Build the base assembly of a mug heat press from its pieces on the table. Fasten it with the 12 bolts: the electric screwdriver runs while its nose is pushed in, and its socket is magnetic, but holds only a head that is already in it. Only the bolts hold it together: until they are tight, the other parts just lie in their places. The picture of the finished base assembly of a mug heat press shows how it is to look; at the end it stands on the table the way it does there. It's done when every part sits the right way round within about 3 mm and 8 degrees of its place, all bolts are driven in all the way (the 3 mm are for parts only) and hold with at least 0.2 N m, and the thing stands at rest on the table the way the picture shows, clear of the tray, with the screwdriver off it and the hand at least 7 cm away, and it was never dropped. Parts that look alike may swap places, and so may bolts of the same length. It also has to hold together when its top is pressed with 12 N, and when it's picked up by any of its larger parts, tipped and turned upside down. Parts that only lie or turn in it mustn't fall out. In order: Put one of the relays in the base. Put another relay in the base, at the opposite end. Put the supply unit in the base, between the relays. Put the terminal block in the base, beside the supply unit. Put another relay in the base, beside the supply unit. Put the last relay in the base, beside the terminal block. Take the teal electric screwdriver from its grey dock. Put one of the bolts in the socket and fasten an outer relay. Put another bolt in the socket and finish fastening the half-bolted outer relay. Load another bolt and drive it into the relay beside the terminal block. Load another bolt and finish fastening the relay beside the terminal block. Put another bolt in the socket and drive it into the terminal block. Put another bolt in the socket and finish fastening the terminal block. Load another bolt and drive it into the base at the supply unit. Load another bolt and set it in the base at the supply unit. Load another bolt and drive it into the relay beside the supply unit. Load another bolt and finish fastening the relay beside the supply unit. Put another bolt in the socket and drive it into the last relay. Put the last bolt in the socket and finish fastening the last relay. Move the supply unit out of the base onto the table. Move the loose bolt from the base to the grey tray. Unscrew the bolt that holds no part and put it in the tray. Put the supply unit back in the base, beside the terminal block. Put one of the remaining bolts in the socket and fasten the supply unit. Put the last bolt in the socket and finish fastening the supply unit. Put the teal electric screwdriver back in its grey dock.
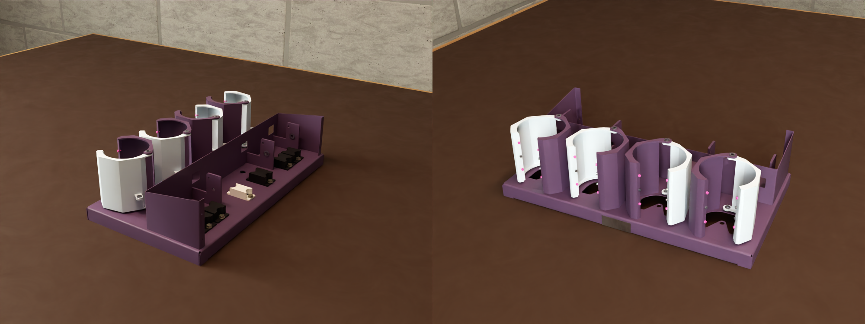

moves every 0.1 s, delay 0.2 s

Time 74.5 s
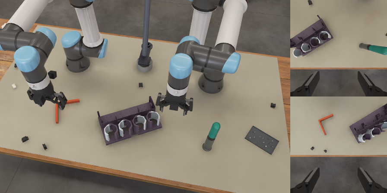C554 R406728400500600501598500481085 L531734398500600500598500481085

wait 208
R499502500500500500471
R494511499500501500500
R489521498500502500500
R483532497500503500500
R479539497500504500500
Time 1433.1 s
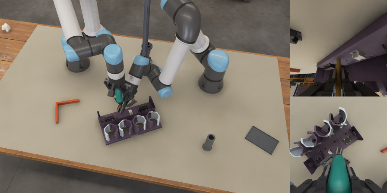C554 R469766445500600503404500527036 L468800444461568438585500447009

hold
hold
hold
hold
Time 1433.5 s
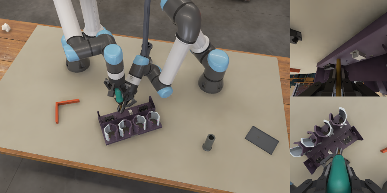C554 R469766445500600503404500527036 L468800444461568438585500447009

hold
hold
hold
hold
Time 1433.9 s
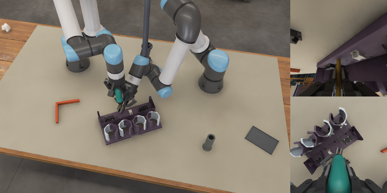C554 R469766445500600503404500527036 L468800444461568438585500447009

hold
hold
hold
hold
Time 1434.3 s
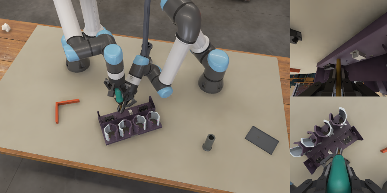C554 R469766445500600503404500527036 L468800444461568438585500447009

hold
hold
hold
hold
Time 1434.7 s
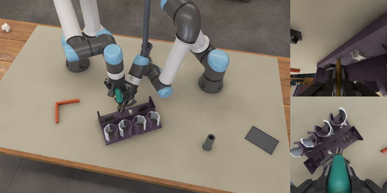C554 R469766445500600503404500527036 L468800444461568438585500447009

hold
hold
hold
L500500500500499500500
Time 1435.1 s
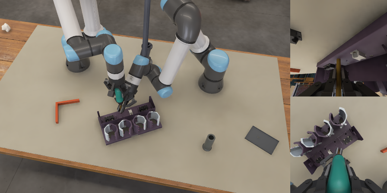C554 R469766445500600503404500527036 L468800444461568438585500447009

L500500500500498500500
L500500500500498500500
L500500500500498500500
L500500500500498500500
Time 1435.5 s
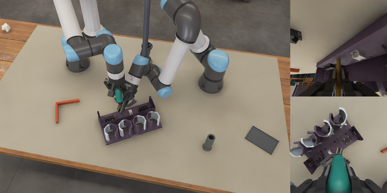C554 R469766445500600503404500527036 L468800444462568437586500448009

L500500500500497500500
L500500500500497500500
L500500500500498500500
L500500500500500500500
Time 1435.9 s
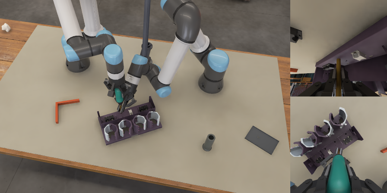C554 R469766445500600503404500527036 L468800444464568436587500451009

hold
hold
hold
hold
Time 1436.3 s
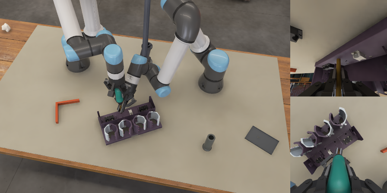C554 R469766445500600503404500527036 L468800444465568436588500452009

hold
hold
hold
L500500500500499500500
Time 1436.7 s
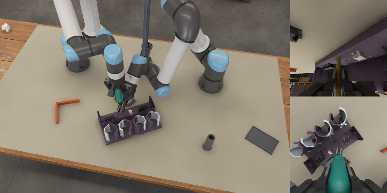C554 R469766445500600503404500527036 L468800444465568436588500452009

L500500500500498500500
L500500500500498500500
L500500500500498500500
L500500500500498500500
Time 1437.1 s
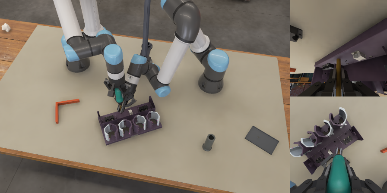C554 R469766445500600503404500527036 L468800444466568435588500453009

L500500500500497500500
L500500500500497500500
L500500500500498500500
L500500500500498500500
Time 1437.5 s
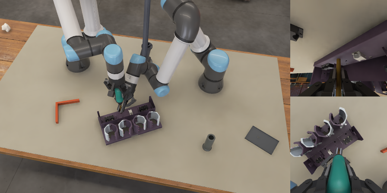C554 R469766445500600503404500527036 L468800444468568434590500456009

L500500500500497500500
hold
L500500500500498500500
L500500500500497500500
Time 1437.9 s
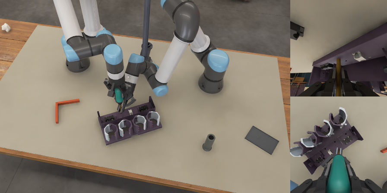C554 R469766445500600503404500527036 L468800444470568433592500460009

hold
L500500500500498500500
L500500500500498500500
L500500500500498500500
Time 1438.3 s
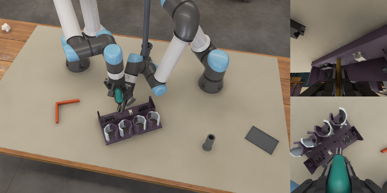C554 R469766445500600503404500527036 L469800444472568432593500462009

hold
hold
hold
hold
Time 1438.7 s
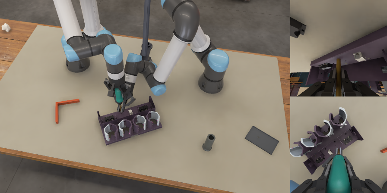C554 R469766445500600503404500527036 L469800444474568431594500465009

hold
hold
L500500500500499500500
L500500500500498500500
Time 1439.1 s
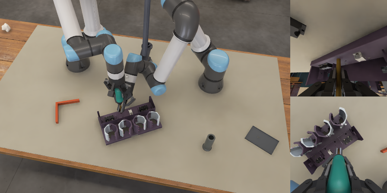C554 R469766445500600503404500527036 L469800444474568431594500465009

L500500500500497500500
L500500500500497500500
L500500500500498500500
L500500500500498500500
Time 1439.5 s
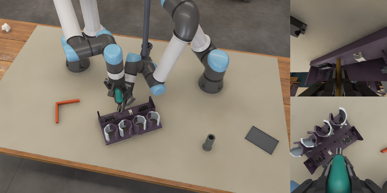C554 R469766445500600503404500527036 L469800444476568431594500467009

L500500500500498500500
L500500500500498500500
L500500501500497500500
L500500501500497500500
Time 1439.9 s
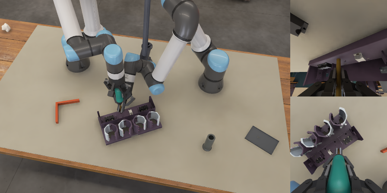C554 R469766445500600503404500527036 L469800444478568430595500470009

L500500501500498500500
L500500501500498500500
L500500501500498500500
L500500501500498500500
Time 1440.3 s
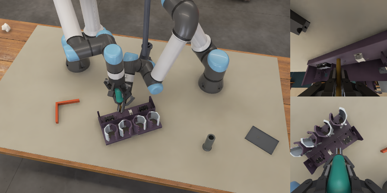C554 R469766445500600503404500527036 L469800444481568429597500474009

L500500501501498500500
hold
L500500501500499500500
hold
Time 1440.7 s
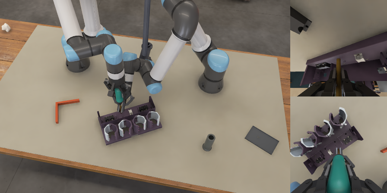C554 R469766445500600503404500527036 L469800444484568428597500477009

hold
hold
hold
hold
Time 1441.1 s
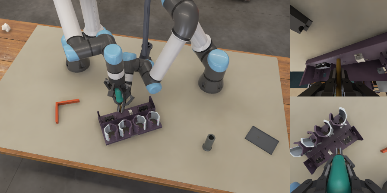C554 R469766445500600503404500527036 L469800444484568428598500478009

hold
hold
hold
hold
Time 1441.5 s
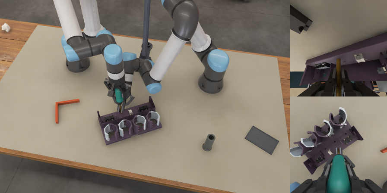C554 R469766445500600503404500527036 L469800444484568428598500478009

hold
hold
hold
hold
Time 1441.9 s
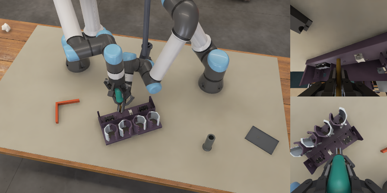C554 R469766445500600503404500527036 L469800444484568428598500478009

hold
hold
hold
hold
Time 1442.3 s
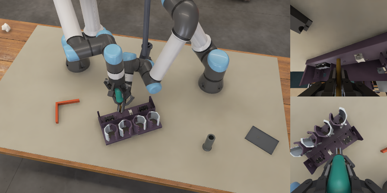C554 R469766445500600503404500527036 L469800444484568428598500478009

hold
hold
hold
hold
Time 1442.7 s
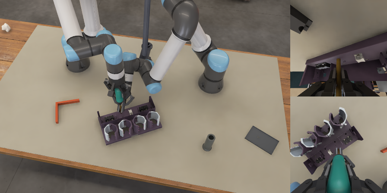C554 R469766445500600503404500527036 L469800444484568428598500478009

hold
hold
hold
hold
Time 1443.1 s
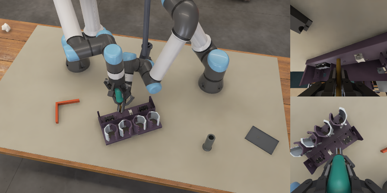C554 R469766445500600503404500527036 L469800444484568428598500478009

hold
hold
hold
hold
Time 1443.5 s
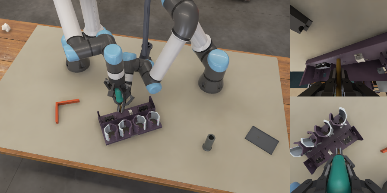C554 R469766445500600503404500527036 L469800444484568428598500478009

hold
hold
L500501501
hold
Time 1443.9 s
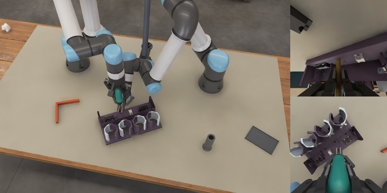C554 R469766445500600503404500527036 L469800444484568428598500478009

L500502501
hold
L500503501
hold
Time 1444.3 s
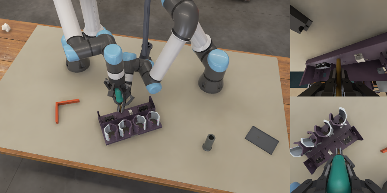C554 R469766445500600503404500527036 L469800444484568428598500478009

L500504501
hold
hold
hold
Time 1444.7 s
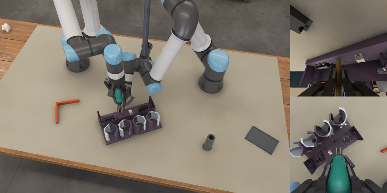C554 R469766445500600503404500527036 L469801444484568428598500478009

hold
hold
hold
hold
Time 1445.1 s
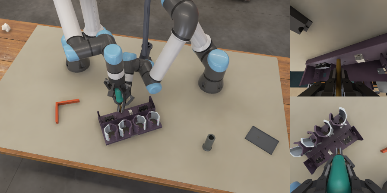C554 R469766445500600503404500527036 L469801444484567428598500478009

L500504500
hold
L500504500
L500505500
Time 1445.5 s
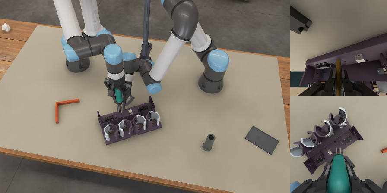C554 R469766445500600503404500527036 L469801444484567428598500478009

hold
L500505500
L500505500
hold
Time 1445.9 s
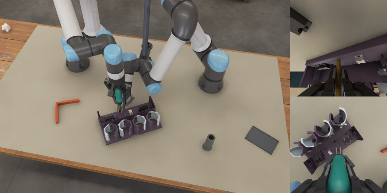C554 R469766445500600503404500527036 L469801444484567428598500478009

hold
L500504500
hold
hold
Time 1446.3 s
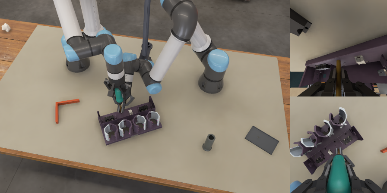C554 R469766445500600503404500527036 L469802444484567428598500478009

hold
hold
hold
hold
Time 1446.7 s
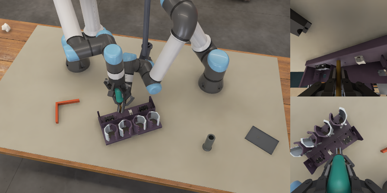C554 R469766445500600503404500527036 L469802444484567428598500478009

hold
hold
hold
hold
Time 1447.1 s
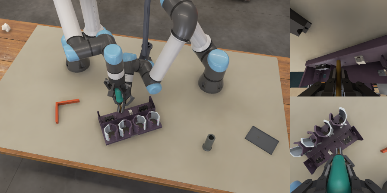C554 R469766445500600503404500527036 L469802444484567428598500478009

hold
hold
hold
hold
